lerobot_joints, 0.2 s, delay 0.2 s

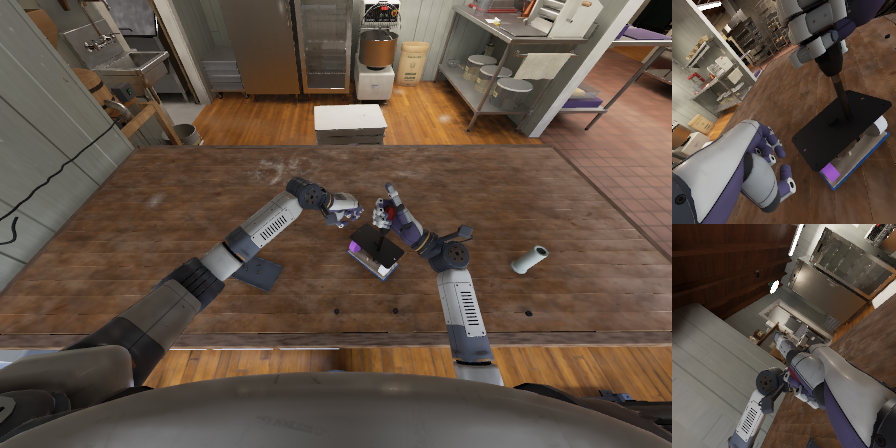R joints -2 9 0 106 107 -54 7, 475 -78 288, -11 97 20, 99 8 15, 0, tips 67 94 80, 22 43 77, 5 34 63, -11 32 60, -28 42 71. L joints 43 15 -50 81 57 -57 -16, 581 -45 120, 0 -16 -99, -52 84 -14, 3, tips 18 -34 106, 18 -60 107, 6 -44 74, -10 -40 66, -21 -39 60. Torso joints 754. Base. Head 0 52. Camera 125 0 699, 61 0 -79, 0 -100 0
{"right_j1.pos": -1.7, "right_j2.pos": 9.4, "right_j3.pos": 0.5, "right_j4.pos": 106.1, "right_j5.pos": 107.5, "right_j6.pos": -54.0, "right_j7.pos": 7.3, "right_grip.pos": 0, "right_thumb_x.pos": 67.5, "right_thumb_y.pos": 94.4, "right_thumb_z.pos": 79.6, "right_index_x.pos": 21.5, "right_index_y.pos": 42.6, "right_index_z.pos": 76.9, "right_middle_x.pos": 5.4, "right_middle_y.pos": 34.3, "right_middle_z.pos": 63.4, "right_ring_x.pos": -10.9, "right_ring_y.pos": 32.0, "right_ring_z.pos": 60.4, "right_little_x.pos": -27.8, "right_little_y.pos": 42.1, "right_little_z.pos": 70.8, "left_j1.pos": 42.7, "left_j2.pos": 14.7, "left_j3.pos": -50.3, "left_j4.pos": 80.6, "left_j5.pos": 57.0, "left_j6.pos": -57.3, "left_j7.pos": -15.9, "left_grip.pos": 3, "left_thumb_x.pos": 17.8, "left_thumb_y.pos": -34.2, "left_thumb_z.pos": 106.1, "left_index_x.pos": 18.2, "left_index_y.pos": -60.0, "left_index_z.pos": 107.3, "left_middle_x.pos": 6.1, "left_middle_y.pos": -43.8, "left_middle_z.pos": 74.1, "left_ring_x.pos": -9.7, "left_ring_y.pos": -40.1, "left_ring_z.pos": 65.8, "left_little_x.pos": -21.5, "left_little_y.pos": -39.0, "left_little_z.pos": 59.8, "t1.pos": 754.4, "forward.pos": 0.0, "left.pos": 0.0, "turn_left.pos": 0.0, "pan.pos": -0.1, "tilt.pos": 52.1}

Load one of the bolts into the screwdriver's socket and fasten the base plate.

{"right_j1.pos": -1.2, "right_j2.pos": 9.5, "right_j3.pos": 0.9, "right_j4.pos": 105.2, "right_j5.pos": 108.0, "right_j6.pos": -54.4, "right_j7.pos": 7.2, "right_grip.pos": 0, "right_thumb_x.pos": 64.5, "right_thumb_y.pos": 95.9, "right_thumb_z.pos": 79.9, "right_index_x.pos": 21.6, "right_index_y.pos": 42.7, "right_index_z.pos": 74.3, "right_middle_x.pos": 5.3, "right_middle_y.pos": 35.6, "right_middle_z.pos": 60.2, "right_ring_x.pos": -11.0, "right_ring_y.pos": 33.5, "right_ring_z.pos": 57.9, "right_little_x.pos": -27.9, "right_little_y.pos": 42.4, "right_little_z.pos": 69.9, "left_j1.pos": 42.7, "left_j2.pos": 14.7, "left_j3.pos": -50.3, "left_j4.pos": 80.6, "left_j5.pos": 57.0, "left_j6.pos": -57.3, "left_j7.pos": -15.9, "left_grip.pos": 3, "left_thumb_x.pos": 17.8, "left_thumb_y.pos": -34.1, "left_thumb_z.pos": 106.9, "left_index_x.pos": 18.3, "left_index_y.pos": -59.4, "left_index_z.pos": 107.4, "left_middle_x.pos": 5.8, "left_middle_y.pos": -43.9, "left_middle_z.pos": 73.7, "left_ring_x.pos": -9.8, "left_ring_y.pos": -40.5, "left_ring_z.pos": 65.4, "left_little_x.pos": -21.4, "left_little_y.pos": -39.0, "left_little_z.pos": 59.9, "t1.pos": 754.3, "forward.pos": 0.0, "left.pos": -0.1, "turn_left.pos": 0.0, "pan.pos": -0.1, "tilt.pos": 52.0}
